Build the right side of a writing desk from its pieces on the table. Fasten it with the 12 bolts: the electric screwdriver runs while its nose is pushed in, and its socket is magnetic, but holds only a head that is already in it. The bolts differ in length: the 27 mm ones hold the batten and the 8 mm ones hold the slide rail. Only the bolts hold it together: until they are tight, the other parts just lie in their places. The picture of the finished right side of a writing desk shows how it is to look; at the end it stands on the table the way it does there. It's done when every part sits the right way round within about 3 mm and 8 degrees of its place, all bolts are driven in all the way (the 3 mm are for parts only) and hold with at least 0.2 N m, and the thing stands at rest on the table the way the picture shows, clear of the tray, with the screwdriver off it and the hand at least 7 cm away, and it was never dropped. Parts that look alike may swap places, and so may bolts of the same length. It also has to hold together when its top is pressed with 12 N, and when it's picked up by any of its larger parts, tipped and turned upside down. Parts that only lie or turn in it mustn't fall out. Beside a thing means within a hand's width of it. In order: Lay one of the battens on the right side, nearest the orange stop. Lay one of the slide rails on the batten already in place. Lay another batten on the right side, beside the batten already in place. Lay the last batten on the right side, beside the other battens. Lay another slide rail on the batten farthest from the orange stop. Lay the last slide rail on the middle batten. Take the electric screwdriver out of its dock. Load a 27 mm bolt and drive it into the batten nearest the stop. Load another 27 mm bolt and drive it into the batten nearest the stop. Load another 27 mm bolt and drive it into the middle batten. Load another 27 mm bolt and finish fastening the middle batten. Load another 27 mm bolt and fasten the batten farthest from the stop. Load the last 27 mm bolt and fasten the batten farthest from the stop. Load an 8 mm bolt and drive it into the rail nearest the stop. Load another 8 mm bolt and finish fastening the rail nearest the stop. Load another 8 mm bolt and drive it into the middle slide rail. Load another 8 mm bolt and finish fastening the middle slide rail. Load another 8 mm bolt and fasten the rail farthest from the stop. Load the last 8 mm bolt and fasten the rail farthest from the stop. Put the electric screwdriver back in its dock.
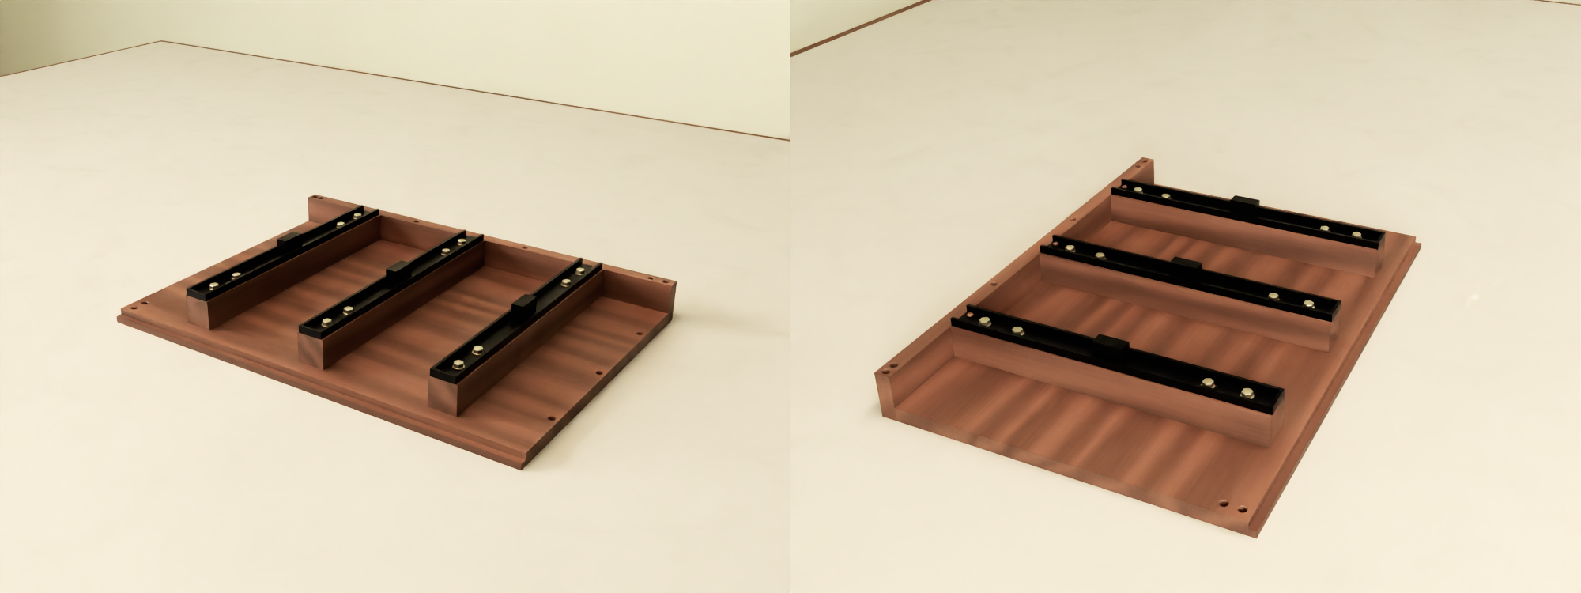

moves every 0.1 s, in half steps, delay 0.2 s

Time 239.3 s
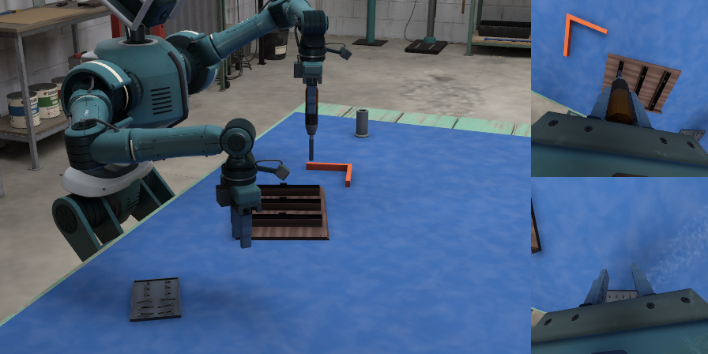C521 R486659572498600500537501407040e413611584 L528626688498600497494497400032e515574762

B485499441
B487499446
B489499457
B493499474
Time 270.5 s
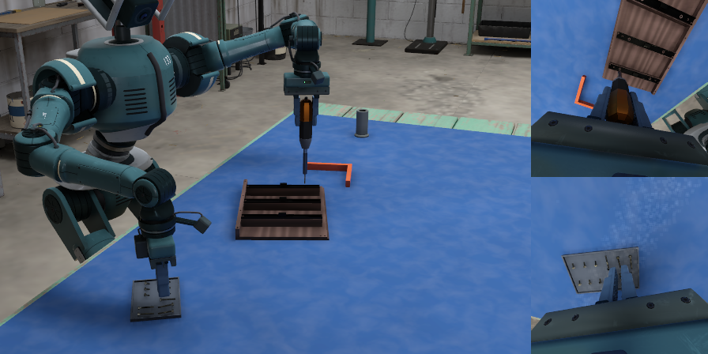C521 R451676552499600500527500404008e386617592 L527634688496600502400496497032e523588761

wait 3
R500504500 L500500500
R500512500500500502500 L500502500
R500522500 L500506498
R500528498502502500500 L500510498
R500526498 L498510500
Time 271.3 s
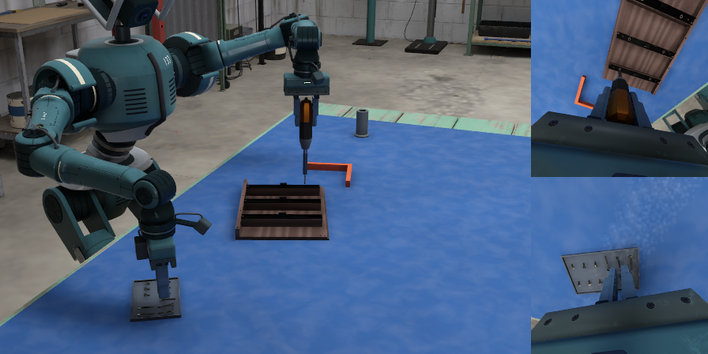C521 R451677552499600500527500404008e386617592 L527635688496600502400496497032e523589762

R500520500 L498506500
R500512500 L500504500
R500508500 L500502500
R500506500 L500500500
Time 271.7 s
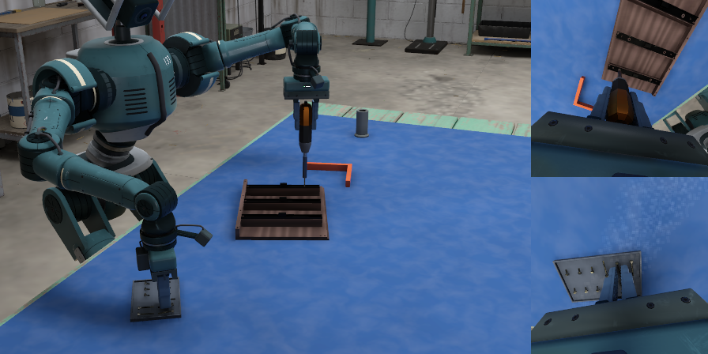C521 R451683552499600501526501403008e387619592 L526637687496600502400496497032e523590761

hold
hold
R500502500500500500492
hold
hold
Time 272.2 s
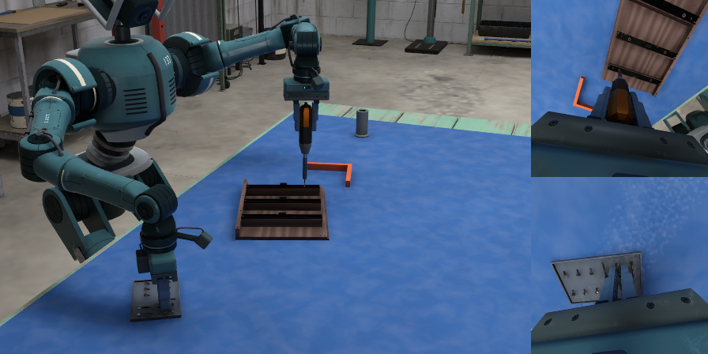C521 R451684552499600501526501403008e387620592 L526638687496600502400496497032e523590761

hold
hold
hold
hold
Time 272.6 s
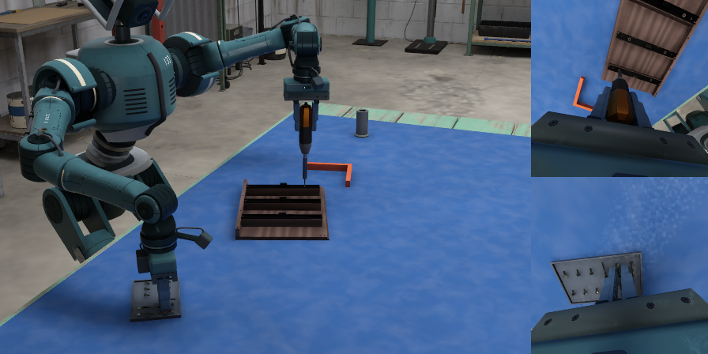C521 R451684552499600501526501403008e387620592 L526638687496600502400496497032e523590761

L500498500
hold
hold
hold
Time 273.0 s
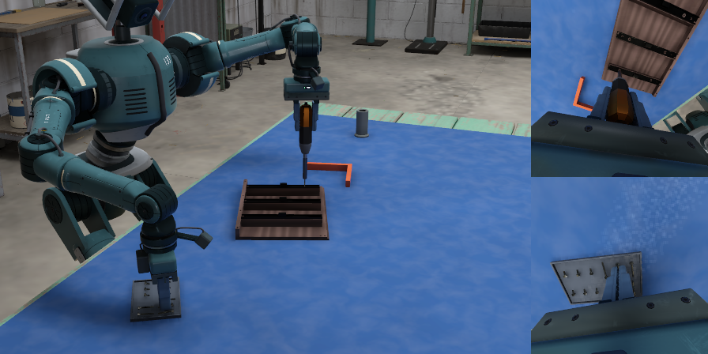C521 R451684552499600501526501403002e387620592 L527638687496600502400496497032e523590761

hold
hold
hold
hold
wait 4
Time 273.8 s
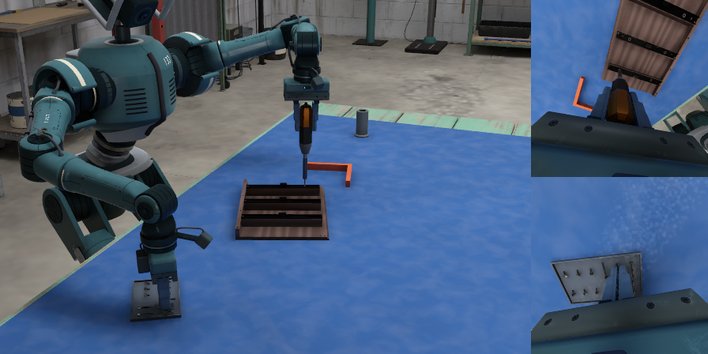C521 R451684552499600501526501403002e387620592 L527638687496600502400496497032e523590761

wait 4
R500496500
R500488502 L500500500
R500476502
R500468500 L500502500
R500470500
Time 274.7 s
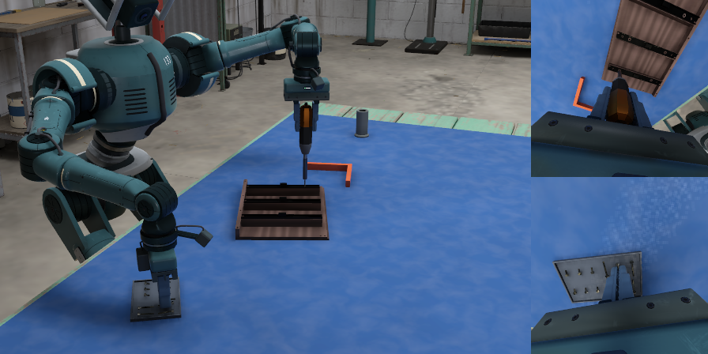C521 R451682552499600501526501403002e387619592 L527638687496600502400496497032e523590761

R500478500
R500488498
hold
hold
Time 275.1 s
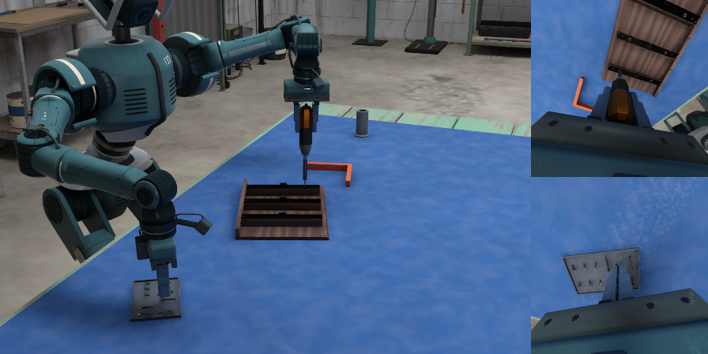C521 R451676552499600501526501403002e387617592 L527639687496600502400496497032e523590761

hold
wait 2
L498500500
L498502502
L498506502
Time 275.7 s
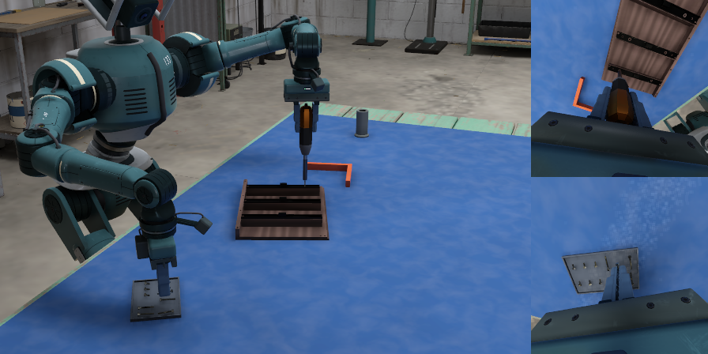C521 R451676552499600501526501403002e387617592 L527639687496600502400496497032e523590761

L498510502
L498510500
L496508501
L498504500
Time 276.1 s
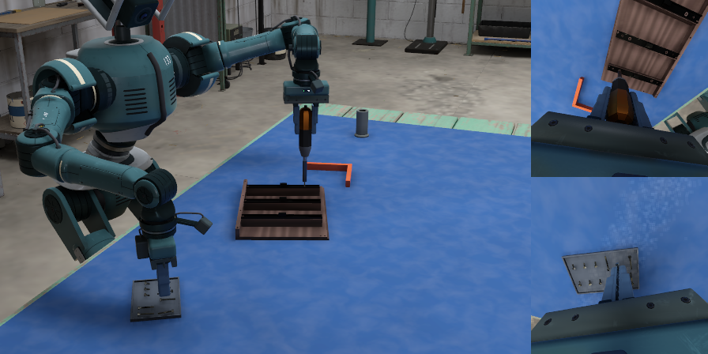C521 R451676552499600501526501403002e387617592 L526640688496600502400496497032e523591762

L498502502
hold
hold
L500498500
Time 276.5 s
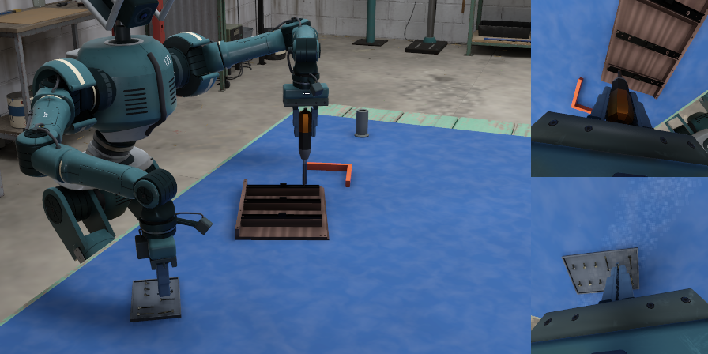C521 R451676552499600501526501403002e387617592 L526642688496600502400496497032e523592762

hold
hold
hold
hold
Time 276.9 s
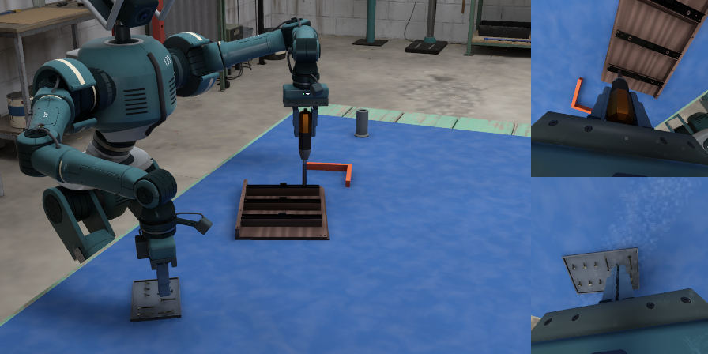C521 R451676552499600501526501403002e387617592 L526642688496600502400496497032e523592762

L498500500
L498502500
L500502500
L500502502
hold
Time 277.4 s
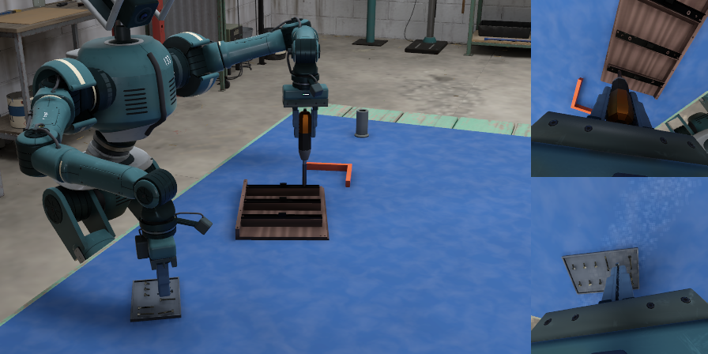C521 R451676552499600501526501403002e387617592 L526642688497600502400497497032e523592762

hold
hold
hold
L500504500e504516497
hold
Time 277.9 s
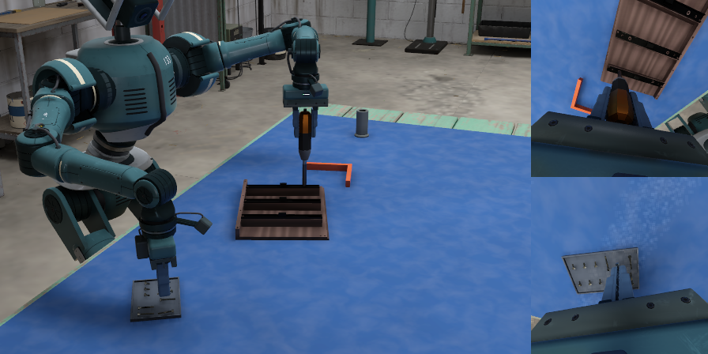C521 R451676552499600501526501403002e387617592 L526642688496600501400496497032e523592762

L504502499
L506500497
L500502498
L494502499
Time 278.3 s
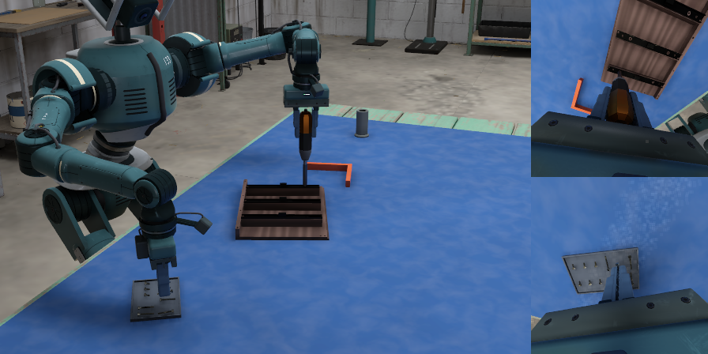C521 R451676552499600501526501403002e387617592 L527642688496600502400496497032e524594762

L498500502
L505500503
L502502498
L495502495
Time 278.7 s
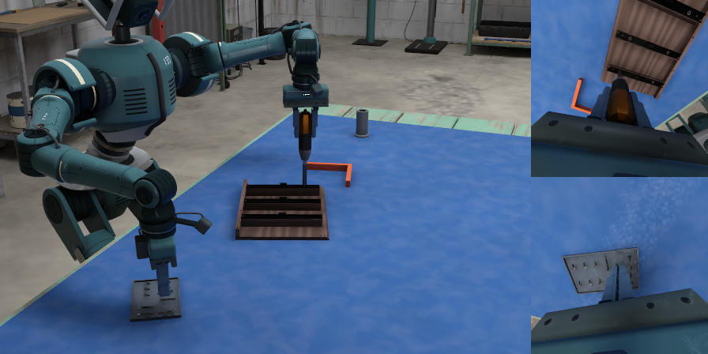C521 R451676552499600501526501403002e387617592 L526642688496600502400496497032e524594762

L498500500
L501500506
hold
L500502498
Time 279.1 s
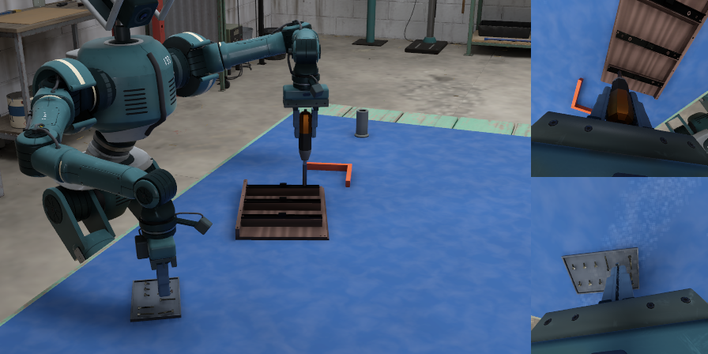C521 R451676552499600501526501403002e387617592 L526642688496600502400496497032e524594761

hold
hold
hold
hold
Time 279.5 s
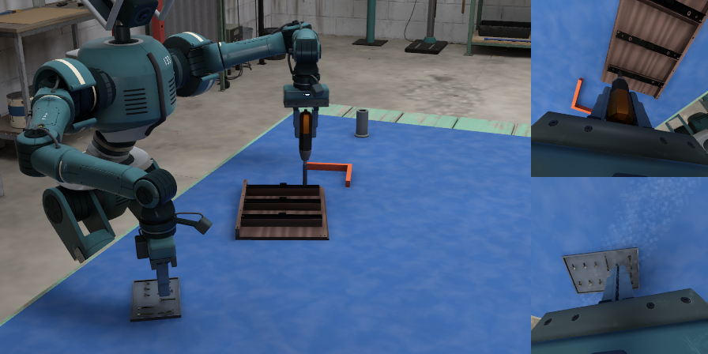C521 R451676552499600501526501403002e387617592 L526642687496600502400496497032e524594762

Le508542497
hold
L501500504
L501500506
L502500498
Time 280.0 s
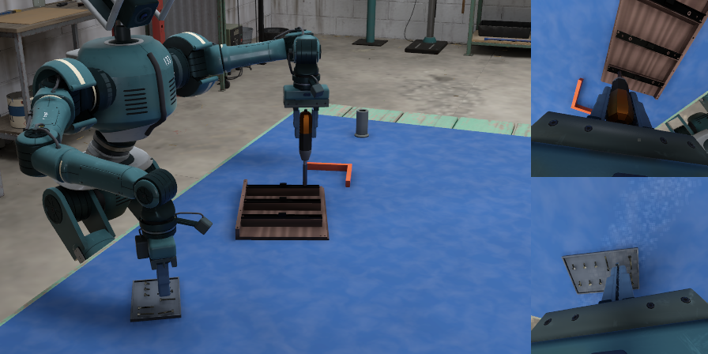C521 R451676552499600501526501403002e387617592 L526642687496600502400496497032e525599761

L501500492
L498500498
L497500507
L501500504
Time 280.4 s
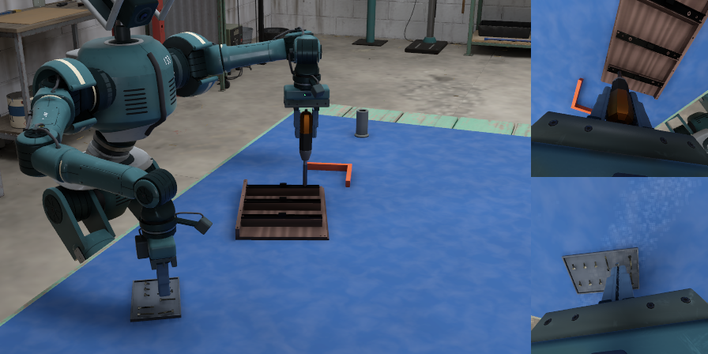C521 R451676552499600501526501403002e387617592 L526642687496600502400496497032e525599761

L505500495
L499502496
L492502501
L494502503
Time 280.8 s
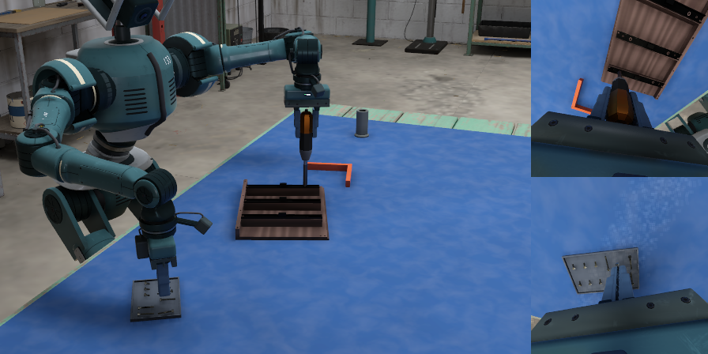C521 R451676552499600501526501403002e387617592 L527642687496600502400496497032e525599761

L502502502
L504502499
hold
hold
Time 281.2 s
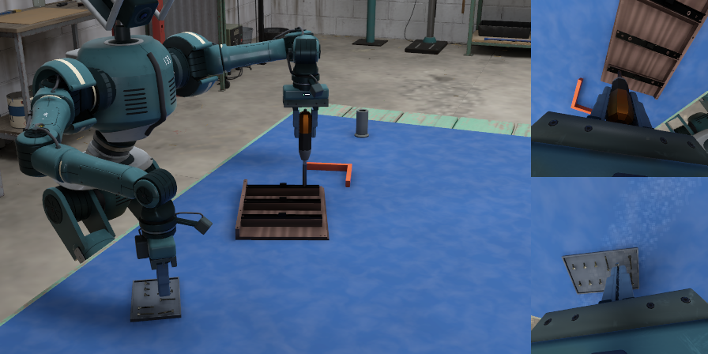C521 R451676552499600501526501403002e387617592 L526642687496600502400496497032e525599761

hold
Le503534495
hold
L498500500
L494500501
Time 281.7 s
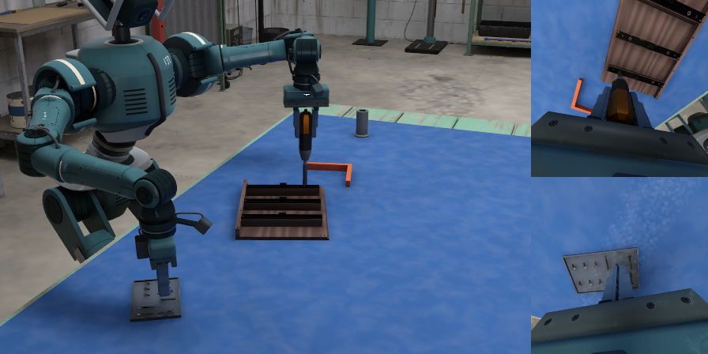C521 R451676552499600501526501403002e387617592 L526642687496600502400496497032e525602761

L496500503
L506500501
L508500499
L495502497
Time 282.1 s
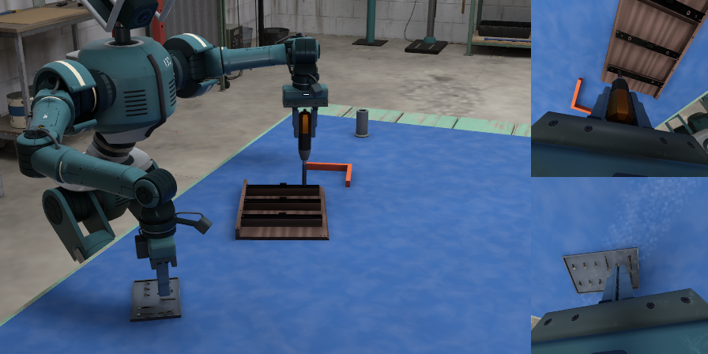C521 R451676552499600501526501403002e387617592 L526642688497600502400497497032e525603761

hold
L501500504
L507502503
L501500496
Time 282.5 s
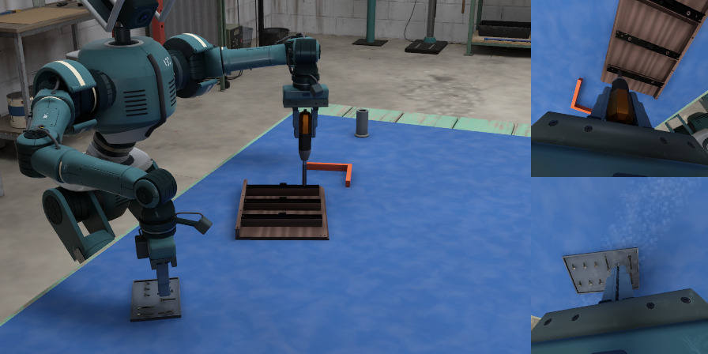C521 R451676552499600501526501403002e387617592 L526642687496600502400496497032e525603760

L497500492
L498502498
L501502504
hold
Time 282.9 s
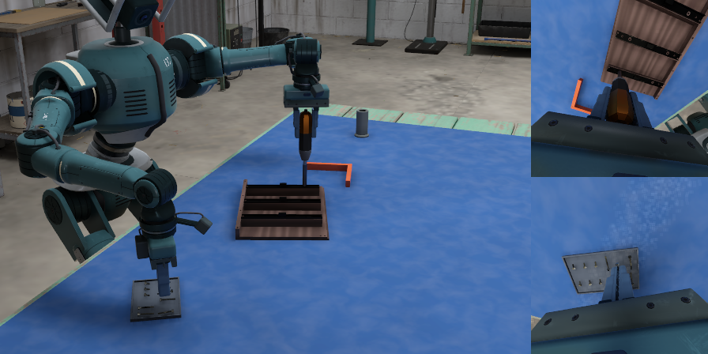C521 R451676552499600501526501403002e387617592 L526642687496600502400496497032e525603760

hold
hold
hold
Le503528495
hold
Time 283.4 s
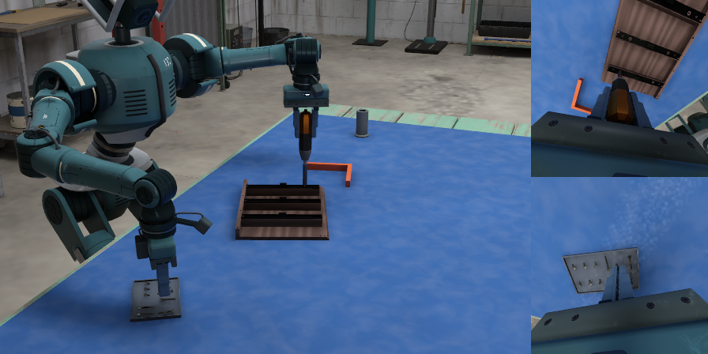C521 R451676552499600501526501403002e387617592 L526642687496600502400496497032e525603760

L500506500
L500510500
L500510500
hold
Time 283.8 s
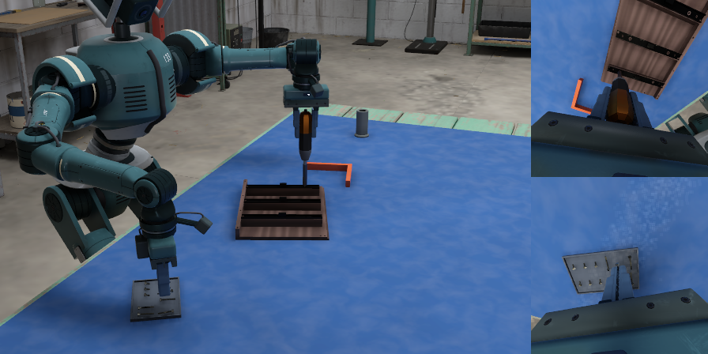C521 R451676552499600501526501403002e387616592 L526643687496600502400496497032e526607759

hold
R500500500 L500508500
hold
L500508500
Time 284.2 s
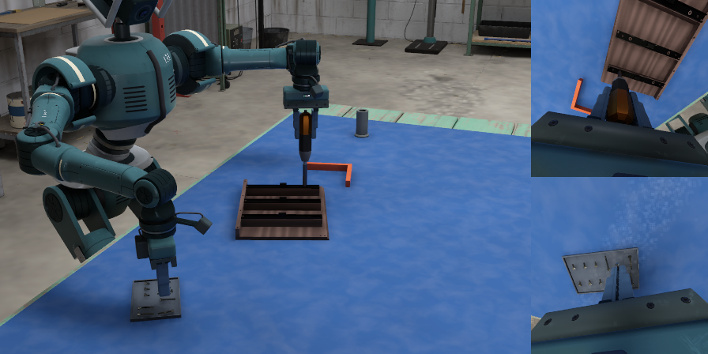C521 R451676552499600501526501403002e387616592 L526643687496600502400496497032e526607759

hold
L500508500
L500510500
hold
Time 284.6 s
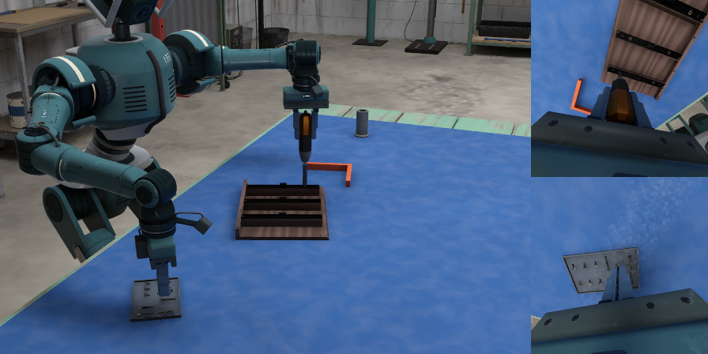C521 R451676552499600501526501403002e387616592 L526643687496600502400496497032e526607759

hold
hold
hold
hold
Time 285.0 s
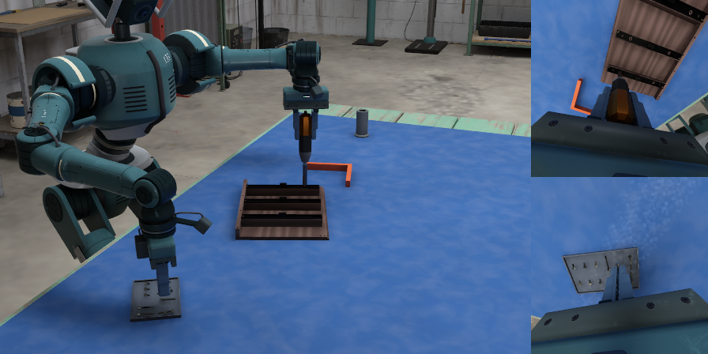C521 R451676552499600501526501403002e387616592 L526644687496600502400496497032e526607759

Le500522498
hold
L500508500
L500510502
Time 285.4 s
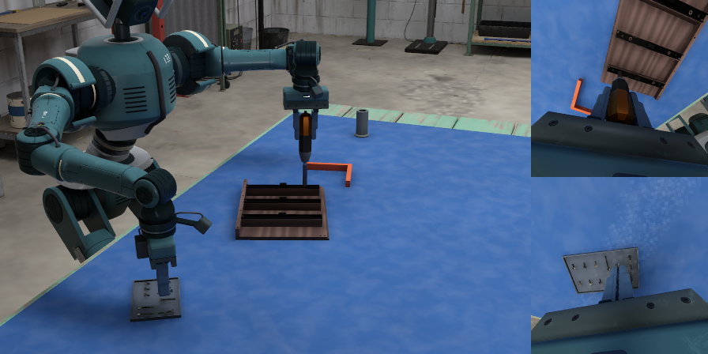C521 R451676552499600501526501403002e387617592 L526644687496600502400496497032e526609759

hold
L500512500
L500512500
hold
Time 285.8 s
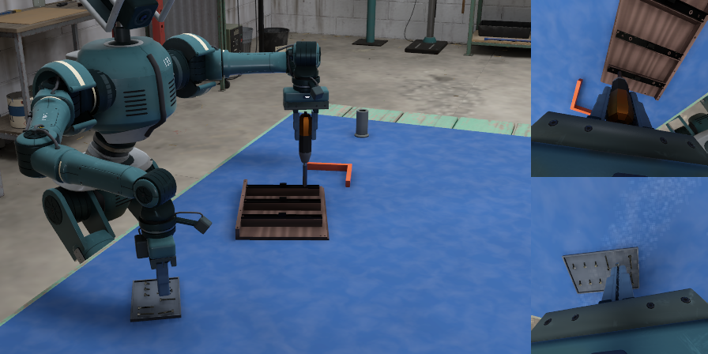C521 R451676552499600501526501403002e387617592 L526644688496600502400496497032e526610759

L500514500
hold
hold
hold
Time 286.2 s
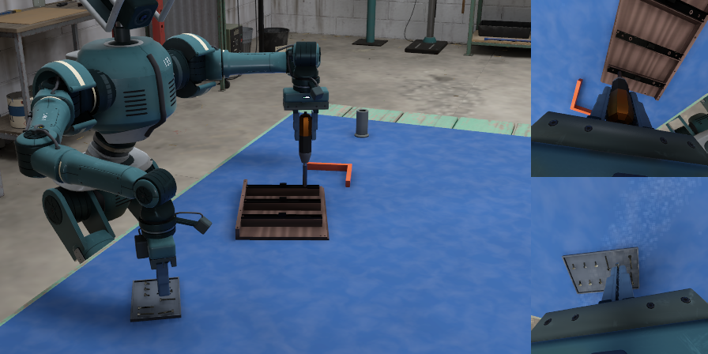C521 R451676552499600501526501403002e387617592 L526644687496600502400497497032e526610759

hold
L500514500
hold
hold
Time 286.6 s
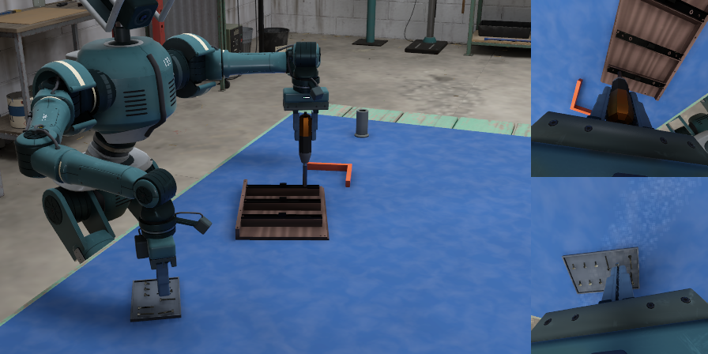C521 R451676552499600501526501403002e387617592 L526644687497600502400497497032e526610759

hold
hold
L500514500
hold
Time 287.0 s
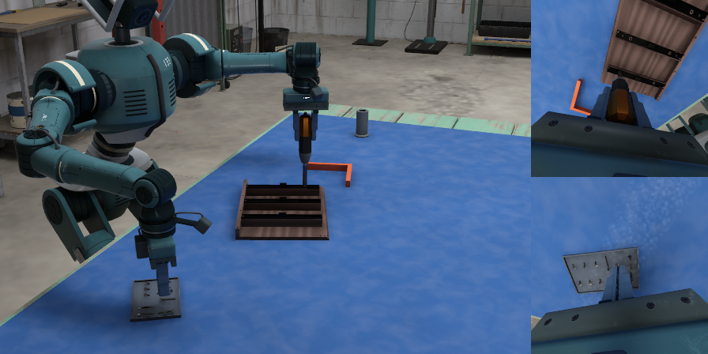C521 R451676552499600501526501403002e387617592 L526644687497600502400497497032e526610759

hold
hold
L500514502
hold
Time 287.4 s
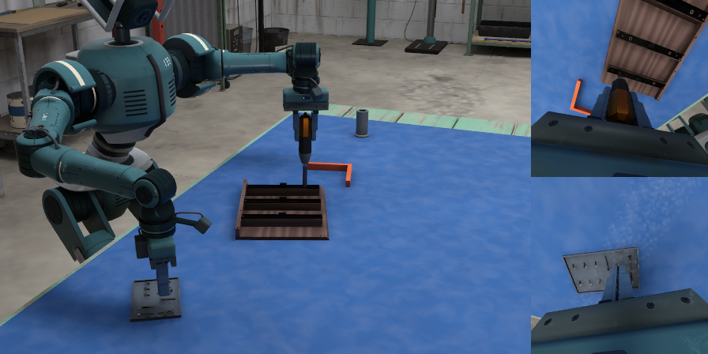C521 R451676552499600501526501403002e387617592 L526644687497600502400497497032e526610759

L500514500
hold
hold
hold
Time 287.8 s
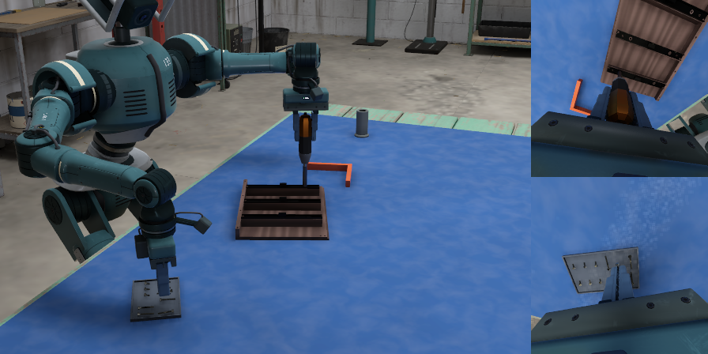C521 R451676552499600501526501403002e387617592 L526645687497600502400497497032e526610759

L500514500
hold
hold
L500514500
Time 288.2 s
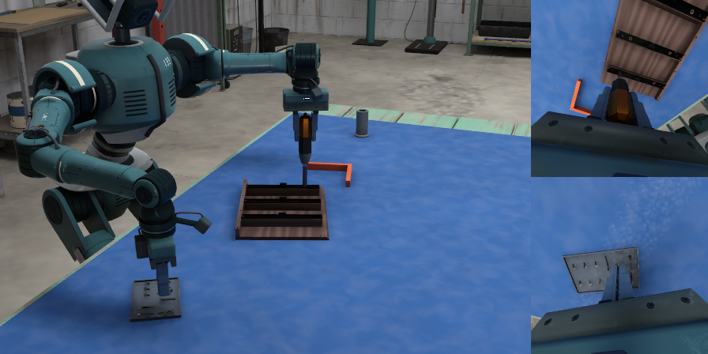C521 R451676552499600501526501403002e387617592 L526645687497600502400497497032e526610759

hold
hold
L500514502
hold
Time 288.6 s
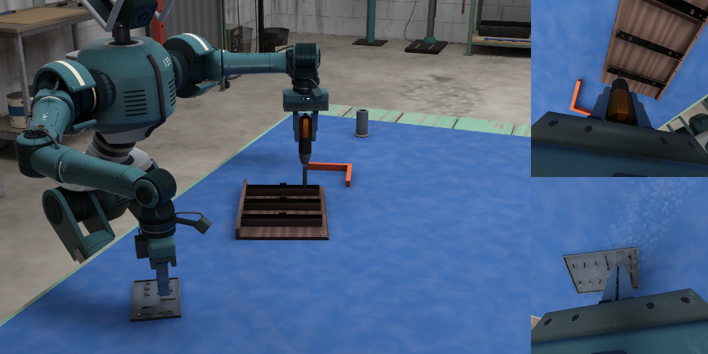C521 R451676552499600501526501403002e387617592 L526645687497600502400497497032e526610759

L500514500
hold
L500516500
hold
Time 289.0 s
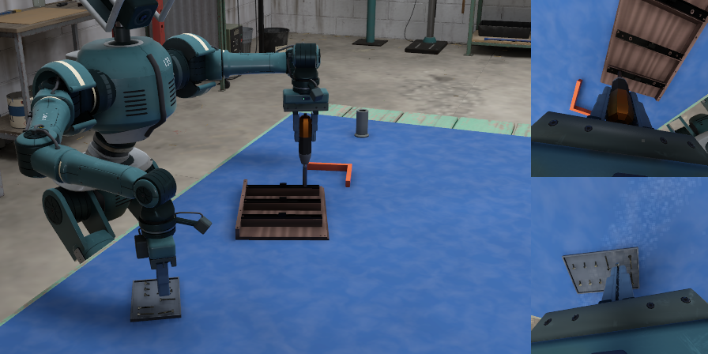C521 R451676552499600501526501403002e387617592 L526645687497600502400497497032e526610759

L500514502
hold
hold
hold
